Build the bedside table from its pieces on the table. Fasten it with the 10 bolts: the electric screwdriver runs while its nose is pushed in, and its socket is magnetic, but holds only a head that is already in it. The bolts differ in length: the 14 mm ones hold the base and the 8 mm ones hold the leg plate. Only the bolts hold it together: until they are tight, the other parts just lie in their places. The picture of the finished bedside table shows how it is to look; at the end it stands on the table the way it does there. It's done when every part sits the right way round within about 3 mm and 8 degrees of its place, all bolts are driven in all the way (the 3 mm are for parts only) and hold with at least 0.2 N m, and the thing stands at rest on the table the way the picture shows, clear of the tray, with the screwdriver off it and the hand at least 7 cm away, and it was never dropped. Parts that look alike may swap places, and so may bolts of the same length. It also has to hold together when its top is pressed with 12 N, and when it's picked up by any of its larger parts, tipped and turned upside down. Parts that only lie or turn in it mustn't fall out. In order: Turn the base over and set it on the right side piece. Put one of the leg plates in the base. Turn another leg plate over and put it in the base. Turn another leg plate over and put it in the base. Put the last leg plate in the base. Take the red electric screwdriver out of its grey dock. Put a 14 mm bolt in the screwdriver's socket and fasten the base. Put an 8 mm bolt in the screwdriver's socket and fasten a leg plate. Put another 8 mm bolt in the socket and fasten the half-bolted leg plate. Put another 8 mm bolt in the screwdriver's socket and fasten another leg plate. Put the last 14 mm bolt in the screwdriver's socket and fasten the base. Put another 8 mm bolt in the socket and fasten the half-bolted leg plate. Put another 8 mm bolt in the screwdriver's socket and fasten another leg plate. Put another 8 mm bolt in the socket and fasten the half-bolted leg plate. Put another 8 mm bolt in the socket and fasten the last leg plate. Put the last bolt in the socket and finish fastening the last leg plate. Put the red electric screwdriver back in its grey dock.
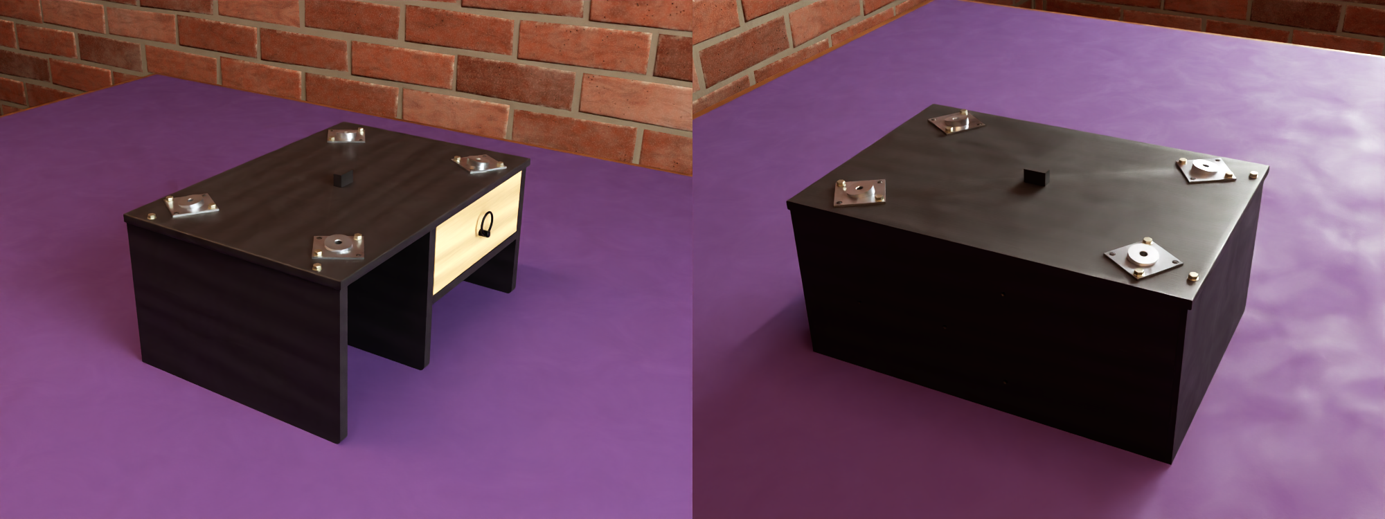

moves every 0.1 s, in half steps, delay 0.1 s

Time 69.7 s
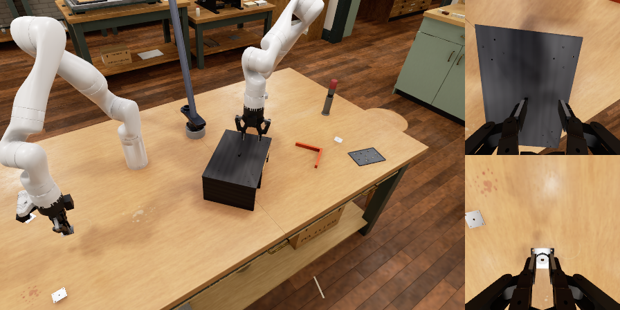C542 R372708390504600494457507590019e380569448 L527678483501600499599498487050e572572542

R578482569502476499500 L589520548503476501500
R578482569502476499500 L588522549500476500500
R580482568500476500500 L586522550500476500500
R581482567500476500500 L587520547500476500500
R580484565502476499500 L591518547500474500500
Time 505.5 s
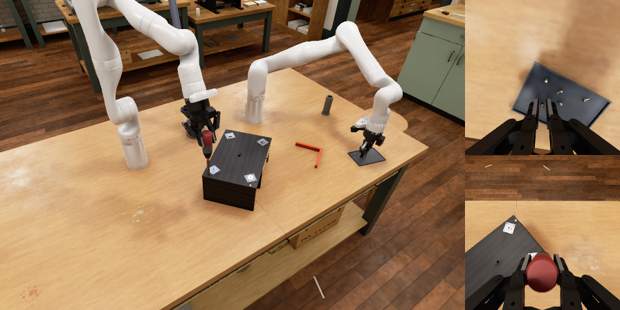C542 R486656440527592471417508445036e396557493 L657723509501600501571499571011e627611569

L506490494
L506492494
L503492494
R499508498 L505492493
L508494493
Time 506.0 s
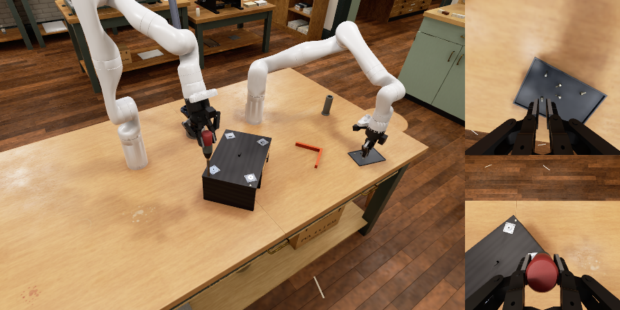C542 R486656440527592472417508445036e396557493 L658720507501600501571499571011e626611568

L508494493
L505496493
R498508501 L507494492
L506498494
hold
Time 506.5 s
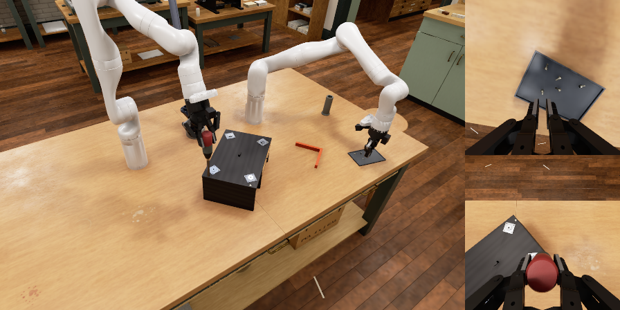C542 R486656440527592472417508446036e396557493 L660718505501600501571499571011e627612566

hold
hold
hold
hold
R500508500
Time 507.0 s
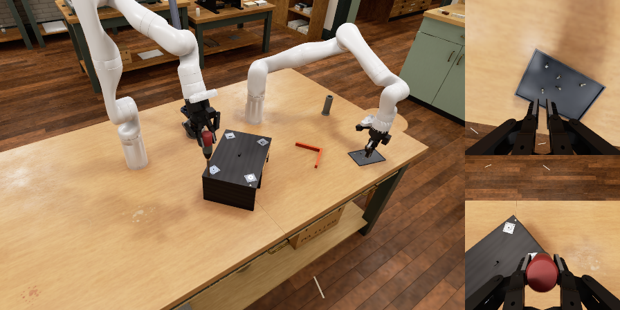C542 R486656440527592472417508445036e396557493 L660719505501600501571499571011e627612566

hold
hold
R498508501
hold
hold
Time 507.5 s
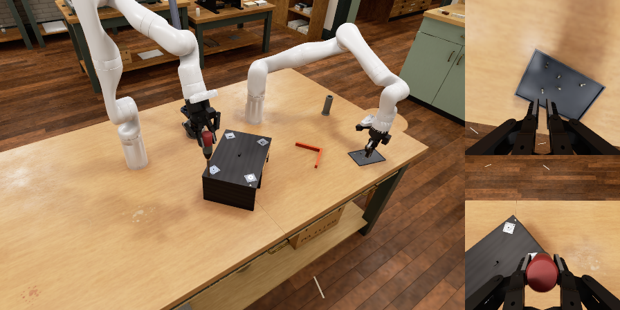C542 R486657440527592472417508445036e396557493 L660718505501600501571499571011e627612566

R499508498
hold
hold
R498510501
hold
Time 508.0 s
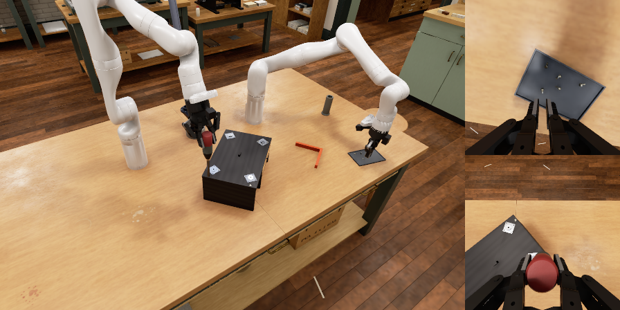C542 R486657440527592472417508445036e396557493 L660718505501600501571499571011e627612566

hold
hold
hold
hold
R500510500
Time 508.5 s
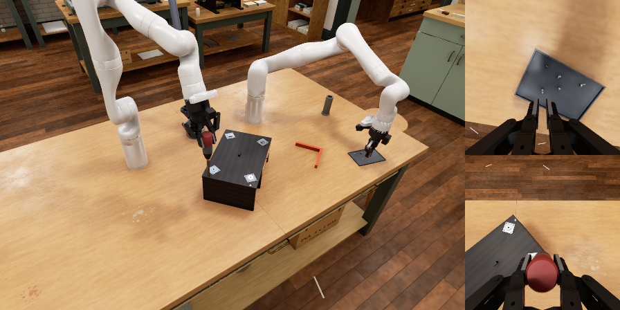C542 R486657440527592472417508445036e396557493 L660718505501600501571499571011e627612566

hold
hold
R498510501
R497512499
hold
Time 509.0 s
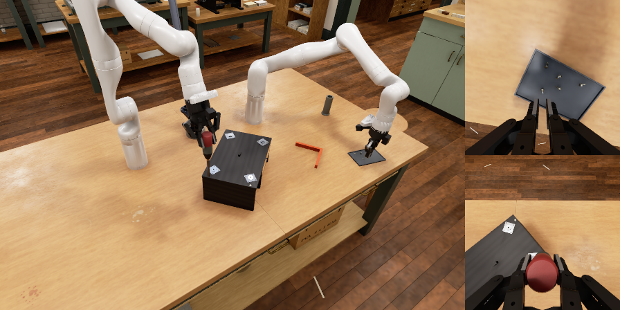C542 R486657440527592472417508445036e396557493 L660718505501600501571499571011e627612566

hold
hold
hold
hold
hold
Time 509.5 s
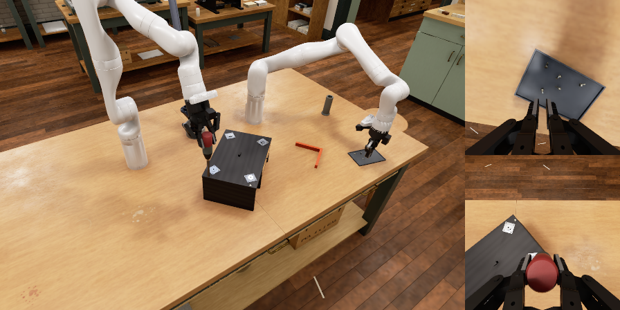C542 R486657440527592472417508445036e396557493 L660718505501600501571499571011e627612566

hold
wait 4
Le468464460
hold
hold
hold
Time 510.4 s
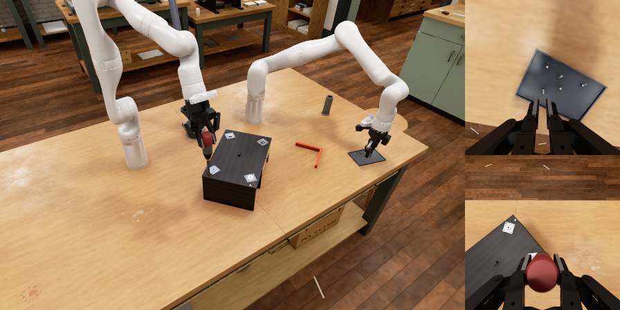C542 R486657440527592472417508445036e396557493 L660718505501600501571499571011e623607561

hold
hold
hold
hold
hold
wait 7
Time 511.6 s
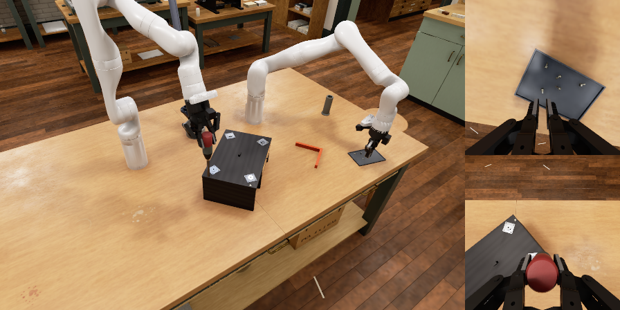C542 R486657440527592472417508445036e396557493 L660718505501600501571499571011e623607561

hold
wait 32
L500506500
L498520501
L497530502
L498528501
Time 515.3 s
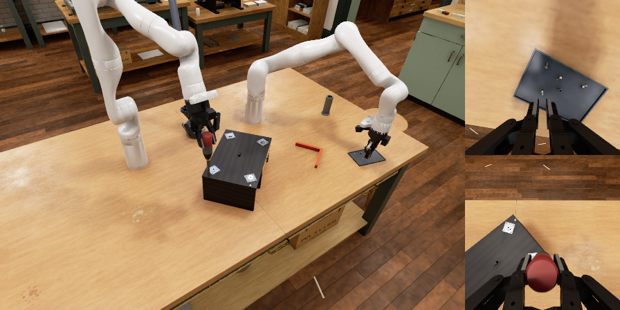C542 R486657440527592472417508445036e396557493 L660722505501600501571499571011e624609561

L502518499
L500514500
L500510500
hold
hold
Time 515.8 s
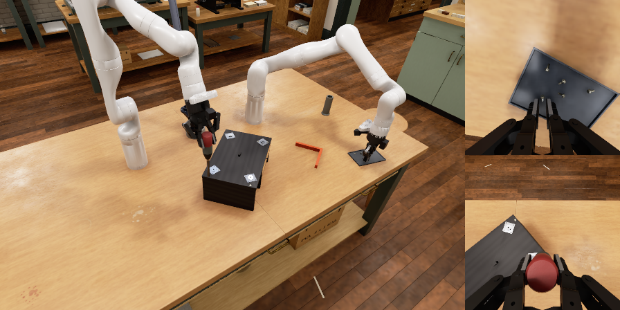C542 R486657440527592472417508445036e396557493 L660725505501600501571499571011e625611560

hold
L500500500500500500496
hold
hold
hold
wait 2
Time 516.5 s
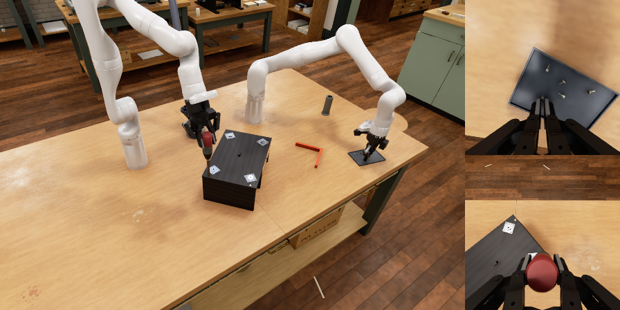C542 R486657440527592472417508445036e396557493 L660725505501600501571499571004e625611560

L500502500
hold
L500504500
hold
L500504500500500500497
hold
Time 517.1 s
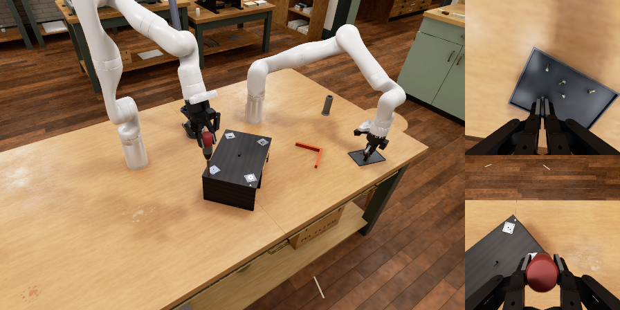C542 R486657440527592472417508445036e396557493 L660725505501600501571499571003e625611560

hold
L498506501
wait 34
R498508501 L498498501
R498498501 L498480501
R498488501 L496454500
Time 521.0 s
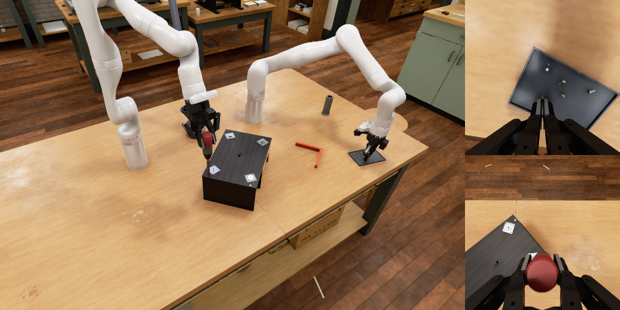C542 R486656440527592472417508445036e396557493 L660724506500600501571499571002e624610561

R498480501 L488428495500496500500
R501462502 L467424491502492503500
R509442504 L443434480503488505500
R527442512 L422448473504482507500
R556456530 L408468472504478507500
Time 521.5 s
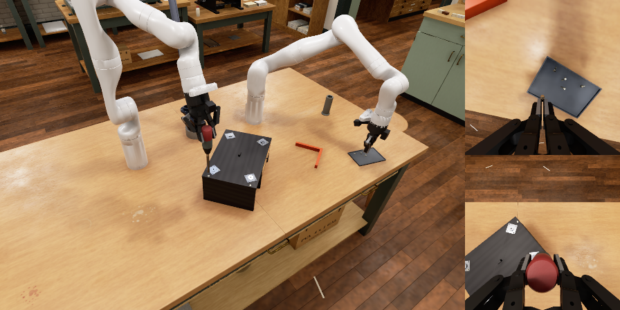C542 R487648440527592472416508446036e395557494 L651708502498600502565500576002e616598560

R578474541 L404478472505478509500
R588482547 L403482470505480513500
R588484547 L403478470507482517500
R588486547 L402478466509482520500
R587488545 L400480462509484525500
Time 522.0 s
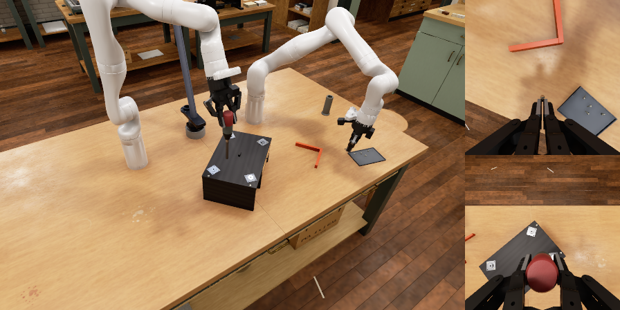C542 R508641452527592472416508446036e412558481 L626701493487599506550501587002e609593553

R586490546 L401480464510484526500
R586488546 L401480467511486528500
R586488546 L397484469514488533500
R585490544 L398484470517490539500
R584492542 L397482469518492540500
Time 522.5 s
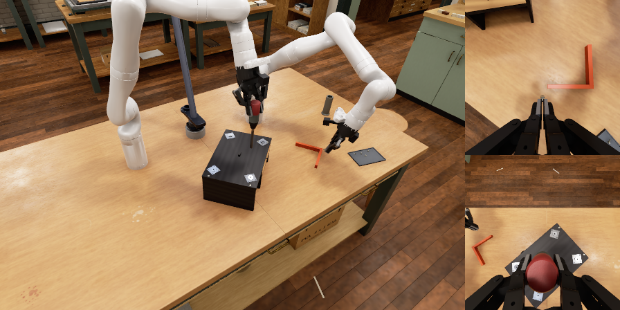C542 R531638464527592472416508446036e436565477 L600695483461591513537502593002e609599542

R572502533 L396478467516492541500
R543518519 L399480468518492545500
R518526508 L402482468519494549500
R504514500 L401480467519496554500
L401478467518498556500
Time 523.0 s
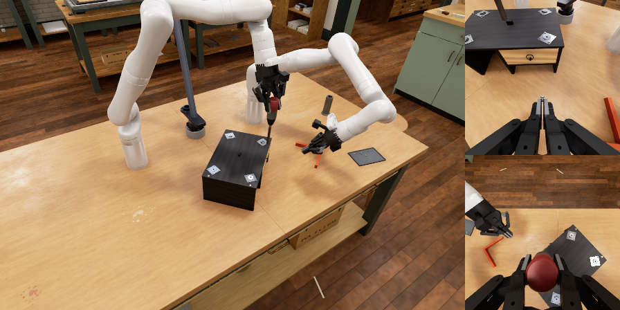C542 R543642470527592472416508446036e447570478 L575689474428566523530500595002e613617528

R497498499 L401482471518498556500
L405486478517498550500
L412492490512498537500
L425498501507500524500
L444504506502498512500
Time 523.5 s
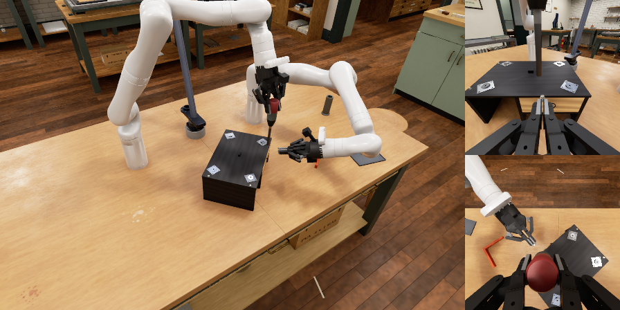C542 R543642470527592472417508446036e446570478 L550685468408526529530499595002e614635518

L465508508
L487504505
hold
L502500499500500500500
hold
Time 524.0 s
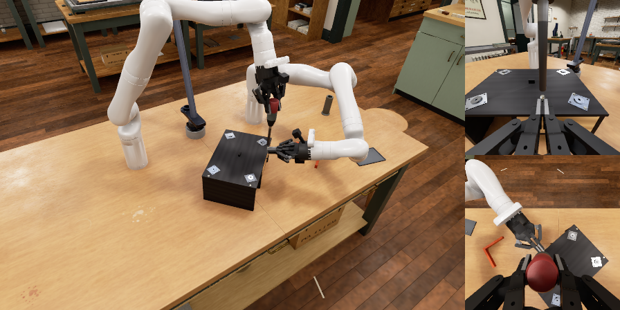C542 R543642470527592472416508446036e446570478 L546686469407524528529499596002e614635519

L500502500
hold
hold
hold
hold
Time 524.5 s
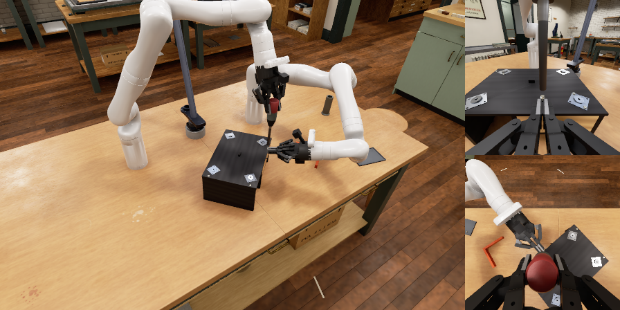C542 R543642470527592472416508446036e446570478 L546686469407524529529499596002e614635519

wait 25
R502512499 L500512500
R502530499 L500526500
R501542497 L498536501
R499542498 L499534498
R500532500 L500526500
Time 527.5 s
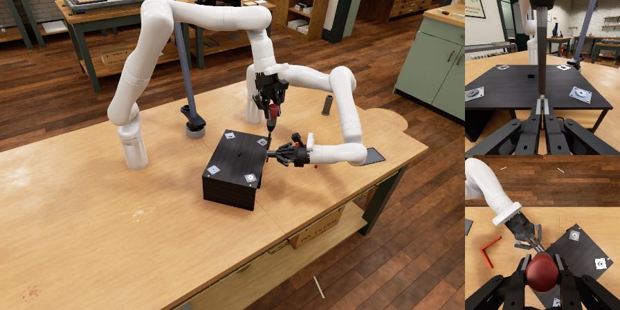C542 R543650470527592472416508446036e447570477 L546693468407524529529499596002e614640518

R500524500 L500518500
R500514500 L500510500
R498510501
R498508501
R500506500
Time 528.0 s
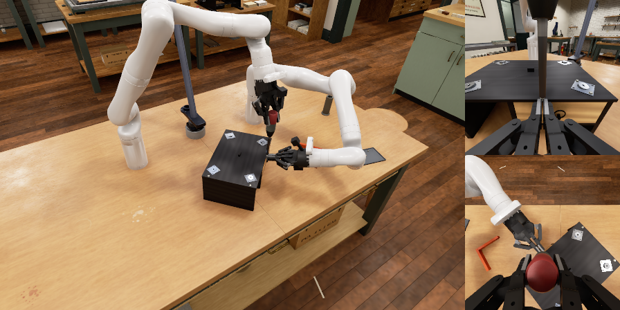C542 R543654470528592472416508446036e447571477 L546696469407524529529499596002e615641517

R500508500
R500512500
R498512501
R500512500
L497494499501500506500
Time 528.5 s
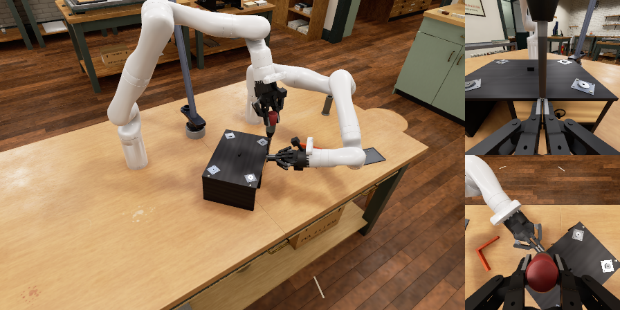C542 R544655470528592472417508446036e447571476 L546696469407525529529499596002e615641517

L497496499502500512500
L498498501505500518500
R503510501 L498500501506500519500
L498500501506500519500
R503510498 L497500499505500518500
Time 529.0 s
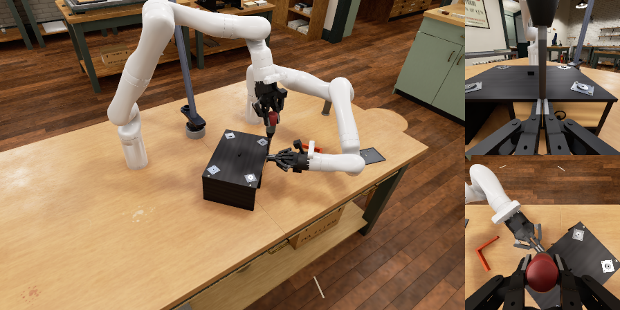C542 R544656470527592472416508446036e448571476 L546697468405511529529499596002e616652516

R503510498499500498500 L497498499502500512500
hold
R502502499
R500494500
R500494500
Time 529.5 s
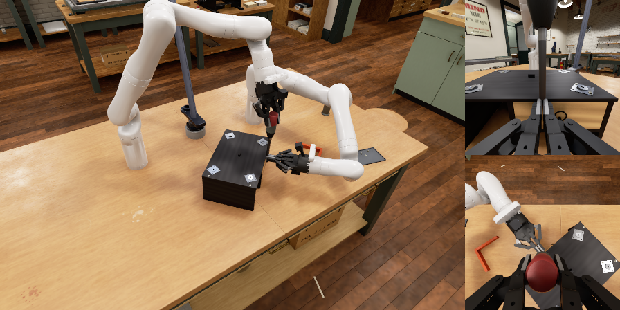C542 R544655470527592472416508446036e448571476 L546697468405505529529500596002e616656516

hold
hold
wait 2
Le509516508
hold
hold
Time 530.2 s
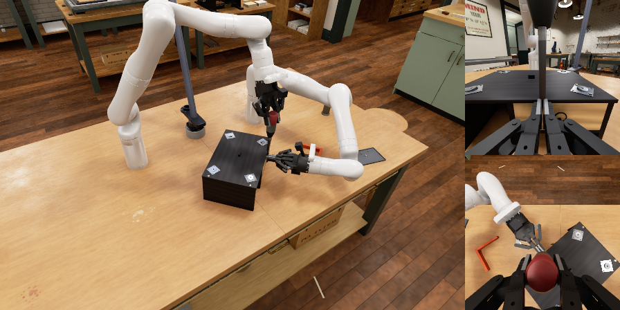C542 R544655470527592472416508446036e448571477 L546696468405505529529500596002e617657517

R502498499
hold
hold
hold
hold
hold
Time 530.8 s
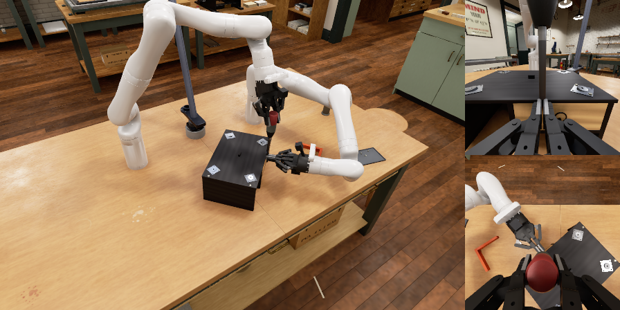C542 R544655470527592472416508446036e449571476 L546697468405505529529500596002e617657517

hold
R500498500
hold
hold
hold
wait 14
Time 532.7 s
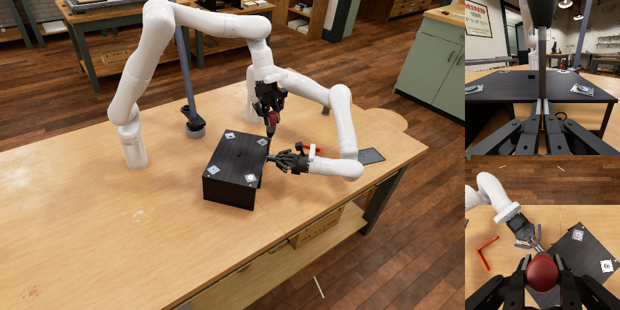C542 R544655470527592472416508446036e448571476 L546697468405505529529500596002e617657517

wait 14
L498500501500500500512
hold
hold
hold
hold
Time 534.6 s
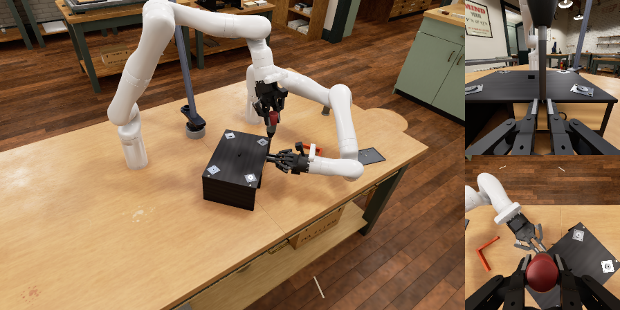C542 R544655470528592472416508446036e448571477 L546697468404505529529500596018e617657517

hold
R500492500 L508500498500496500500
R500478500 L526500492500486500500
R494468497 L551502489503474498500
R477464492 L574502488509466492500
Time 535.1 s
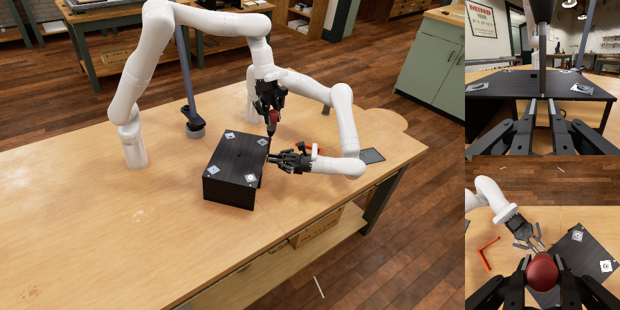C542 R544651470528592472417508446036e447570477 L552697467402505520520499598018e621656522

R452472484 L589506498518464483500
R425482473 L594508516528468473500
R407490465 L595510529540474466500
R399492463 L596510535549480461500
R396492467 L596510540552482457494
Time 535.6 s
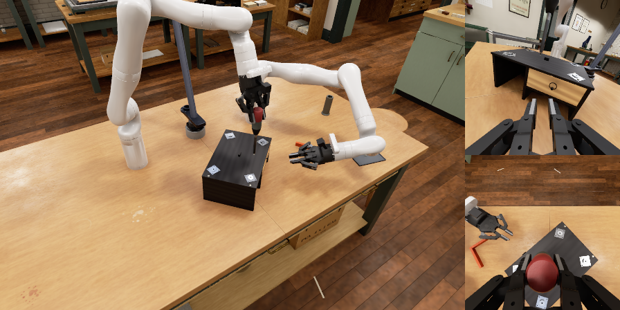C542 R524647462528592471417509446036e426562477 L576699472404528499490469594018e628638539

R395494465 L596512544553482456500
R396494462 L597512546552478457500
R396490467 L596512547548472459500
R398492470 L595510545543464458500
R403504467 L593510546540460457500
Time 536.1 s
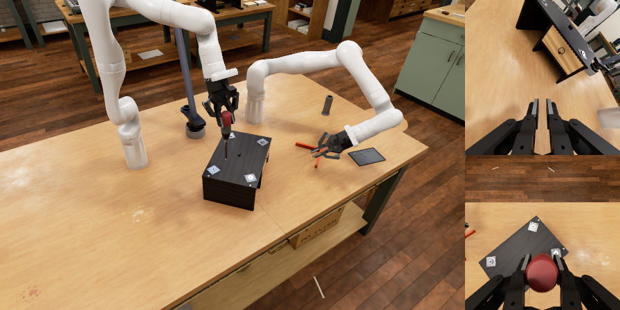C542 R496646453528592471417509445036e399557491 L601703483422562498452441565012e622616545

R421516471 L594508544540460457500
R451528482 L594508544540460457500
R478528494 L594508544535458457500
R494516497 L595508543529454458500
R500502500 L596510544523448459500
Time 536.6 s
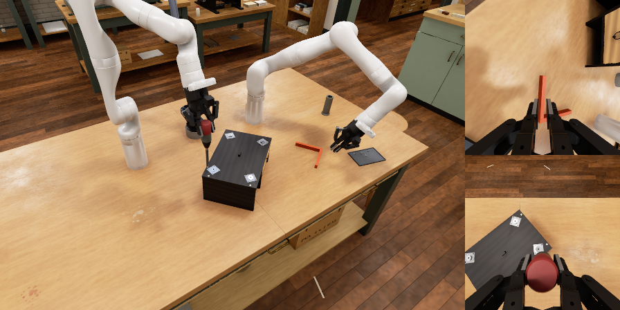C542 R485652448528592471416508446036e391557498 L629706496455589498411455512012e612599547

L596512544518446458500
L596512544515446457500
L595512545513446458500
L584520542512450461500
L567534533509460467500
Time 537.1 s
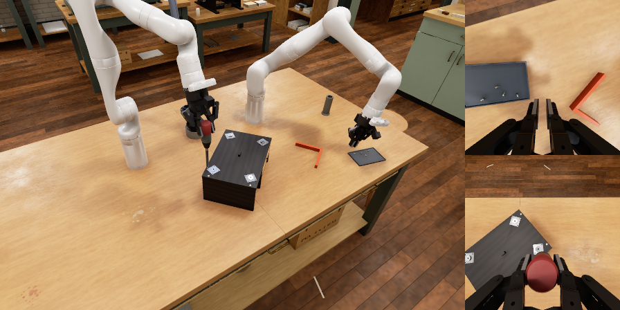C542 R485652448528592471416508446036e392557498 L653710509490599497408490462012e603589548

L544546521508474477500
L524548514505488488500
L506540503502496495500
hold
L498506497
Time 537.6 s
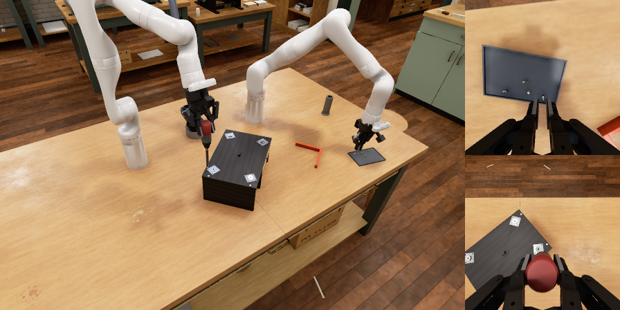C542 R485652448528592471416508446036e392557498 L658718512498600499411498454012e603591544

hold
hold
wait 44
R500500500 L500504500
R503502501 L500510500
R503504501 L499514503
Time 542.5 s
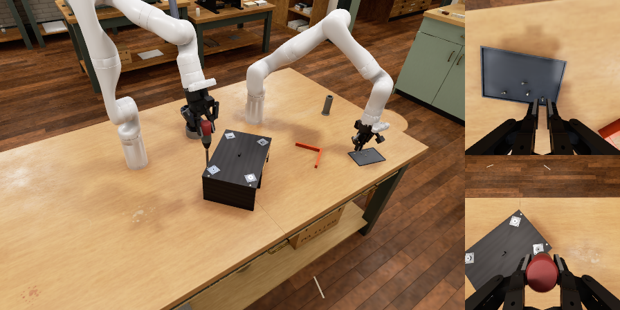C542 R485652448528592471416508446036e392557498 L658720512498600499411498454012e603592544

R503504501 L499512503500502500500
R500502500 L500510500
R500502500 L500512500
R500502500 L500512500
R500502500 L500510500
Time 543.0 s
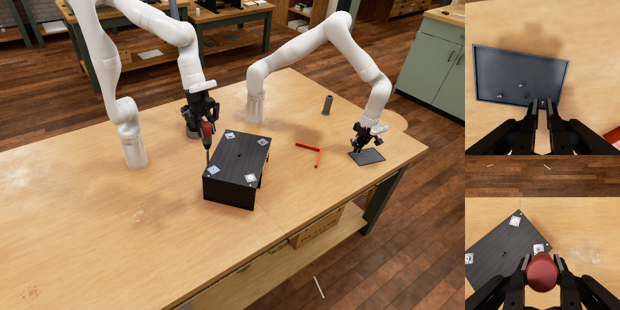C542 R485653448528592471416508446036e392557497 L658722512498600499411498455012e605593544

R500502500 L500510500
R500502500 L500512500
R498502501 L500512500
R498504501 L500510500
R500504500
